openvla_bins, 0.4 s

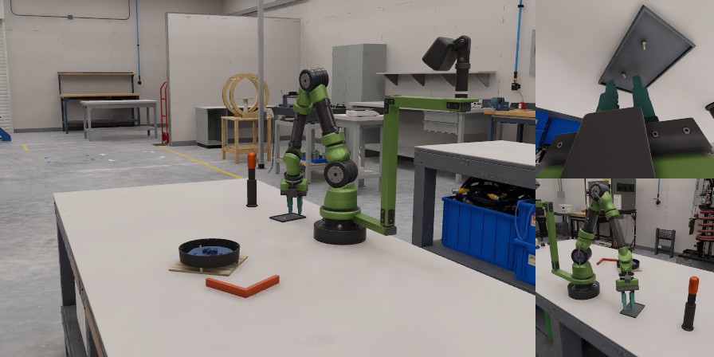R 102 116 2122, 6 88 47, -98 -4 21, 24. Camera 513, 0 -98 -17

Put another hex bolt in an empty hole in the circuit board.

127 131 128 127 116 124 33
